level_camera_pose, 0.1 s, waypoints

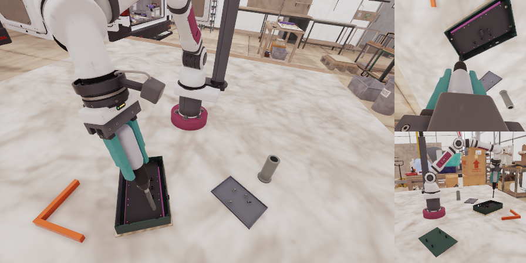R -90 278 233, 21 97 -8, 35 -1 94, 35. Camera 1258, 6 62 78, 99 -10 0
R477570308521597492535499594035

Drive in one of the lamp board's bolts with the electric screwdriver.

R480570309521597492535500594000
